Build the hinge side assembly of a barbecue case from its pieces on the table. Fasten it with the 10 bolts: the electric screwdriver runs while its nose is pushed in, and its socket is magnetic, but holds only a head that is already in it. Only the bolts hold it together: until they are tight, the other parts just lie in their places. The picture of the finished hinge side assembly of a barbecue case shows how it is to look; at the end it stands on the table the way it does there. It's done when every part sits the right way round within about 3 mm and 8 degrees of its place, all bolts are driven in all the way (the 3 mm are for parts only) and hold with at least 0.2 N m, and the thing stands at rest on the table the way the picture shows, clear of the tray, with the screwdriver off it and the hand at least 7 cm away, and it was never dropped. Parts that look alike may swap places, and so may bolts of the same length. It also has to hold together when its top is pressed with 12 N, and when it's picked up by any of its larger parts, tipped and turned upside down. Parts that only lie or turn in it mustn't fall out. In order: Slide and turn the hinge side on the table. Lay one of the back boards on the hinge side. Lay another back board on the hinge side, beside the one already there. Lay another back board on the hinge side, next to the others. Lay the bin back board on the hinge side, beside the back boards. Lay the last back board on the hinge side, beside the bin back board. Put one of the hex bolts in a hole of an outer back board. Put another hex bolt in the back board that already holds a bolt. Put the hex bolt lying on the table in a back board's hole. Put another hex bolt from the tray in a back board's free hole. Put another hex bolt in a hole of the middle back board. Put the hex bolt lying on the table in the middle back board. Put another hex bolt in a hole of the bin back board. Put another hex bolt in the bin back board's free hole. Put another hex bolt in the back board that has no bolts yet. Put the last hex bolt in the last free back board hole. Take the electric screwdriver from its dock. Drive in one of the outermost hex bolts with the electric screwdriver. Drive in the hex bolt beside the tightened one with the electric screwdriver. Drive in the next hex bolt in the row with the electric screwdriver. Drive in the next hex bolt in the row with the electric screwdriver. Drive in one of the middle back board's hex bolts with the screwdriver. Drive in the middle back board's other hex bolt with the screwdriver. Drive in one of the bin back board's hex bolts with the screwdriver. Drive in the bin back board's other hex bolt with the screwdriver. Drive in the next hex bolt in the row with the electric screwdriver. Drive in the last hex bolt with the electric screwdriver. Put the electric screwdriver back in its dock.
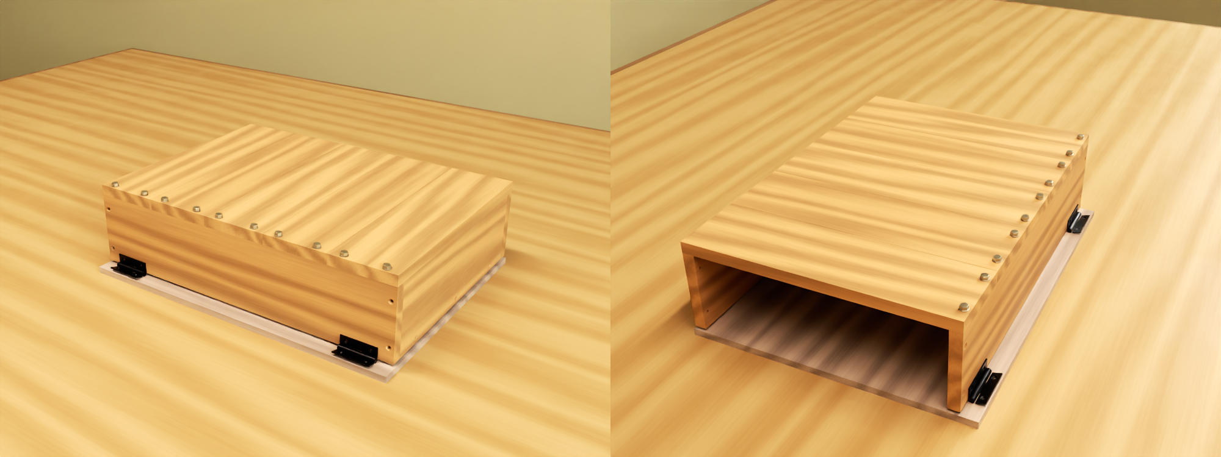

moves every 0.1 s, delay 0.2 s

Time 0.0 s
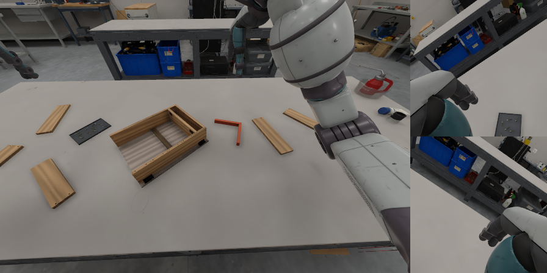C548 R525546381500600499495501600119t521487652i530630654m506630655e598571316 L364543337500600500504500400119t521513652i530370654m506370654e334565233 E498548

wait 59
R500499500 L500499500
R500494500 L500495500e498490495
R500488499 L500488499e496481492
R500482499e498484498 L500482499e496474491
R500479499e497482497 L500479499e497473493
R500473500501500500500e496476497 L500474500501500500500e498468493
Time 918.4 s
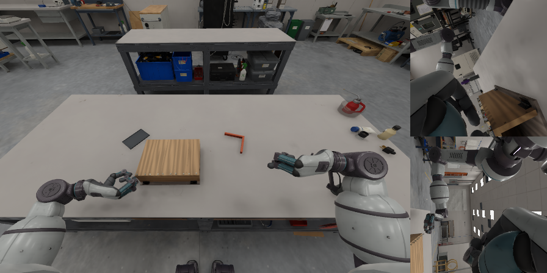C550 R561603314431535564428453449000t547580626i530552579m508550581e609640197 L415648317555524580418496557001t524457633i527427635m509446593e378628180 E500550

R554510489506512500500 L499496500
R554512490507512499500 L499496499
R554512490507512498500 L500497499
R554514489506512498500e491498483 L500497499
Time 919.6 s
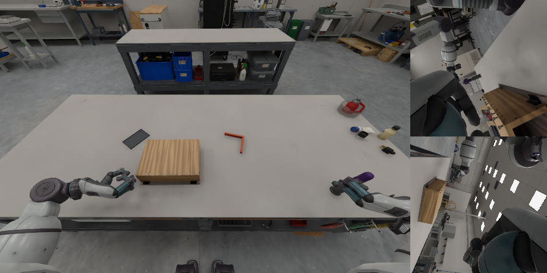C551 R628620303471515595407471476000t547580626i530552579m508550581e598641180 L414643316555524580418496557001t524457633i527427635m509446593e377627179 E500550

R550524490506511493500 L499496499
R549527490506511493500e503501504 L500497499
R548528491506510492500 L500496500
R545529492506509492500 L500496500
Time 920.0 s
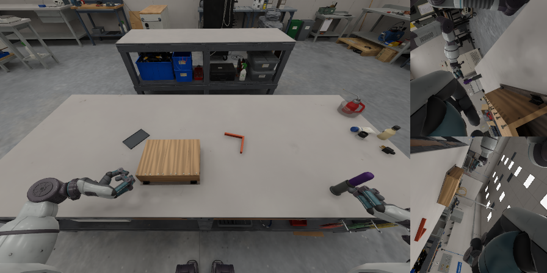C551 R648629300486507599403482487000t547580626i530552579m508550581e598642182 L414642316555524580418496557001t524457633i527427635m509446593e376626179 E500550

R540529493505508493500 L499496500
R529525495503507495500
R519516497502505496500 L499499499
R509508498
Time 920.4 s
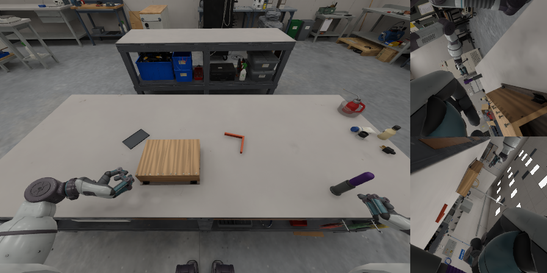C551 R665639297496500600400491496000t547580626i530552579m508550581e600642186 L414640315554524580418496557001t524457633i527427635m509446593e375626179 E500550

hold
hold
hold
hold
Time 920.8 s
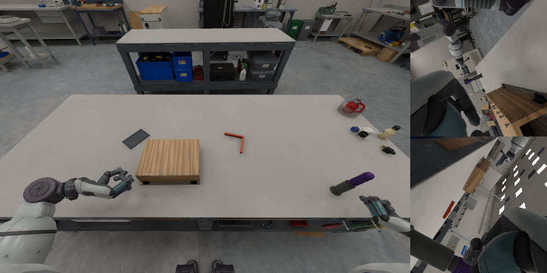C551 R667641296499499600400493499000t547580626i530552579m508550581e601642187 L414640315555524580418496557001t524457633i527427635m509446593e375626178 E500550

hold
Ri500499502
Rt498491508i499493519m500499507
Rt497467524i500504554m499504535
Rt489434529i502543573m499533564
Rt480431518i505577559m498571564
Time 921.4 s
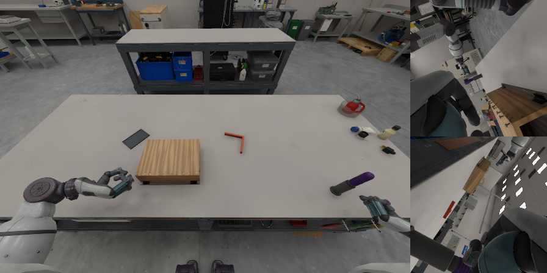C551 R667641296499500600400493499000t547566637i529546597m508548591e600642187 L414640315555524580418496557001t524457633i527427635m509446593e375626178 E500550

Rt481447505i502570524
Rt485468496i497541499
Rt491482496i497515497m500520500
Ri498507498m500513499
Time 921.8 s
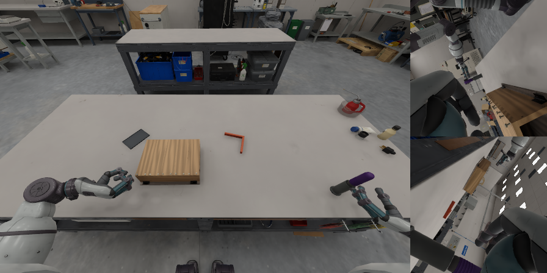C551 R667641296499500600400493499103t527496655i532622656m506617655e600642187 L414640315555524580418496557001t524457633i527427635m509446593e375626178 E500550

Ri500503499
hold
Ri500503499
Rm500501500
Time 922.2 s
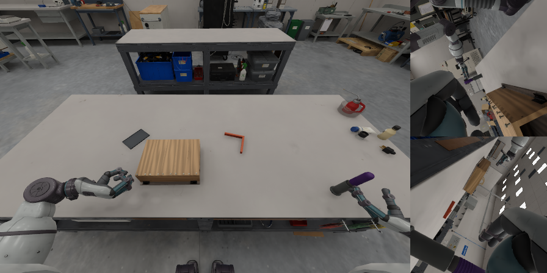C551 R667641296499500600400493499119t521487652i530627654m506629654e600642187 L414640315555524580418496557001t524457633i527427635m509446593e375626178 E500550

hold
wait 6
R500500504t500507502i500496501m500496500
R500500511i500495501m500495500
R500500521t500508501i500495500m500495500
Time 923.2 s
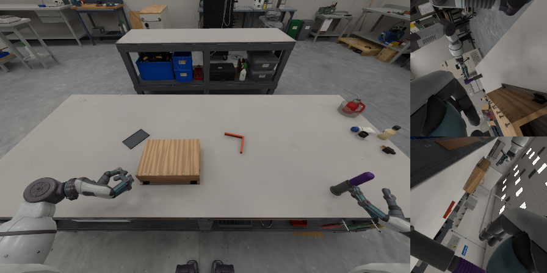C551 R667641297499500600400493499119t521487652i530628654m506630654e601642187 L414640315555524580418496557001t524457633i527427635m509446593e375626179 E500550

R499501530i500500499m500495500e506501516
R498501536t500504500i500504498m500495500
R498501537i500505498m500495500
R498501537t500502500i500502498m500496500 L500500500
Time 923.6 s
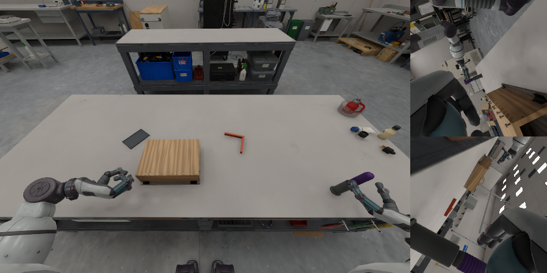C551 R667642306499499600400493499105t521495653i530618657m506624654e603642194 L414640315555524580418496557001t524457633i527427635m509446593e375626179 E500550

R498501535i500507498m500499500
R498500531t500504500
R498499524t500504500i500504499m500499500
R499500517m500498500
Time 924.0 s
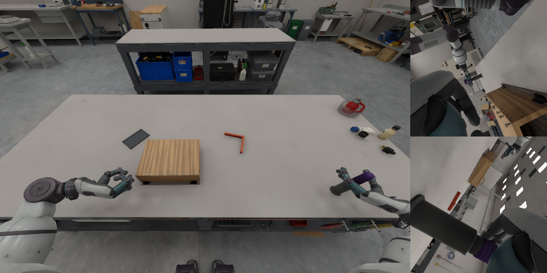C551 R666642321498499600400493498103t521498653i530622655m506620654e605643203 L414640315555524580418497557001t524457633i527427635m509446593e375626179 E500550

R500500511i500498500
R500500507t500496500m500499500
Rt500496500
Ri500498499
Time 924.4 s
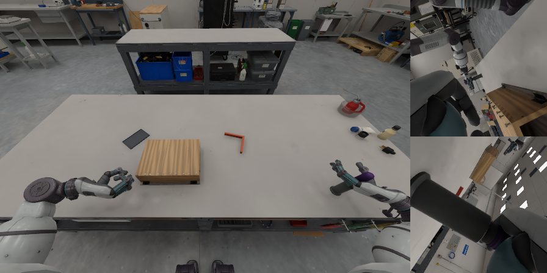C551 R666642327499500600400493499098t521501653i530623655m506618654e606643207 L414640315555524580418497557001t524457633i527427635m509446593e375626179 E500550

R500500500
Ri500497500
Ri500498500
hold
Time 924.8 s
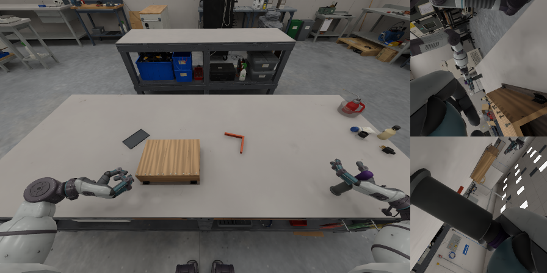C551 R666642328499500600400493499101t521498653i530620654m506618654e606643207 L414640315555524580418496557001t524457633i527427635m509446593e375626179 E500550

Rt503507501i501483500m500495500
Rt511525500i501455487m500472493
Rt517549494i500433450m501438464
Rt519564481i500450432m502439437
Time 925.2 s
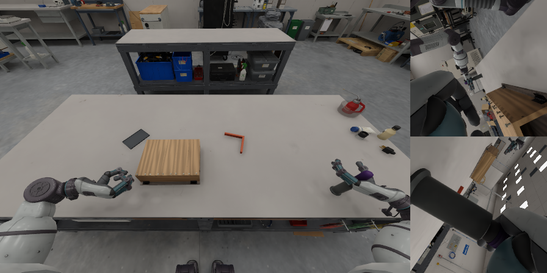C551 R666642328499500600400493499078t525505654i530599653m506610653e606643207 L414640315555524580418496557001t524457633i527427635m509446593e375626179 E500550

Rt514551478i499480443m501463438
Rt508532482i500500474m500490463
Rt503516490i500504492m500499488
Rt502511491i500503494m500500497
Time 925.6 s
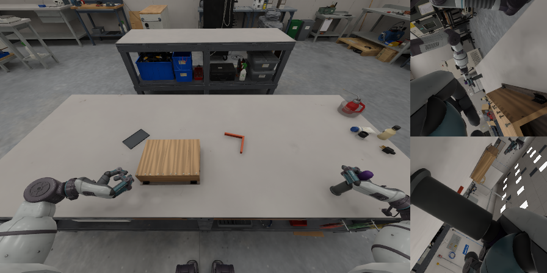C551 R666642328499500600400493499000t545568635i530550586m507549587e606643207 L414640315555524580418496557001t524457633i527427635m509446593e375626179 E500550

Rt501506496i500503493m500500496
R500500500500501501500t501506496i500503493m500500495
Rt500504497i500503493m500501495
Rt500505496i500504492m500501494
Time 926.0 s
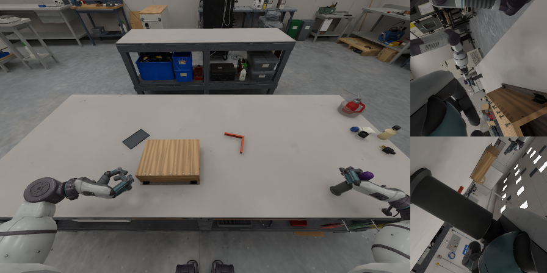C551 R666642328499500600400493499000t547575630i530550585m507549584e606643207 L414640315555524580418496557001t524457633i527427635m509446593e375626179 E500550

Ri501504491
Rm501502494
Ri501505490
hold
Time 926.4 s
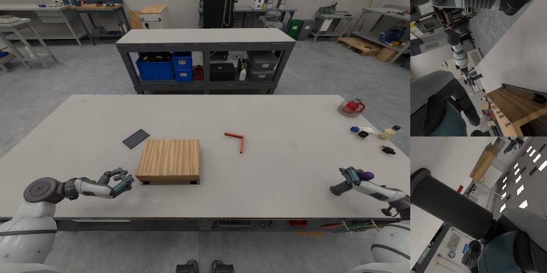C551 R666642328499500600400493499000t547576629i530550584m507548582e606643207 L414640315555524580418496557001t524457633i527427635m509446593e375626179 E500550

Ri501506490m500503494
hold
Ri501507490m500504494
Ri501507489
Rm500505494
Ri501508489
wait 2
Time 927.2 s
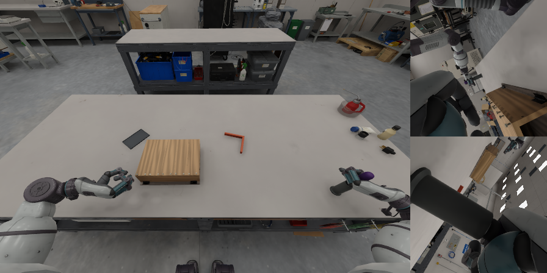C551 R666642328499500600400493499000t548576629i530550583m508549581e606643207 L414640315555524580418496557001t524457633i527427635m509446593e375626179 E500550

Ri501508489m500505494
Rm500506494
hold
hold
Rm500506494
Ri501508488
hold
Rm500507494
hold
hold
hold
Rm500507493
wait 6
Rm501508493
Ri501507488
hold
hold
R499498499
R499496499
R500492499e503498495
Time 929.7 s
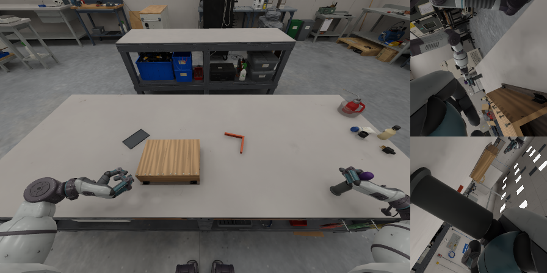C551 R666642328499500600400493499000t548576629i530550582m508550581e606643207 L414640315555524580418497557001t524457633i527427635m509446593e375626178 E500550

R500488499
R500481500 L500500500
R500476500499500500500m500508492
R501470500
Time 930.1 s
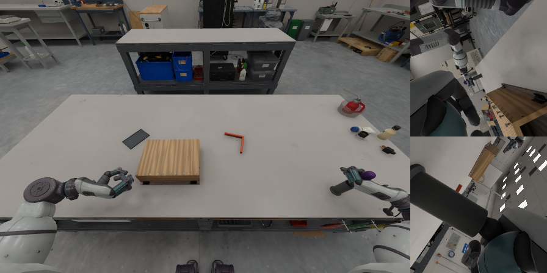C551 R665638328499499600400492499000t548576629i530550582m508550581e607643206 L414640315555524580418496557001t524457633i527427635m509446593e375626179 E500550

R500468500
R500466501
R499465501m500508493
R500465500
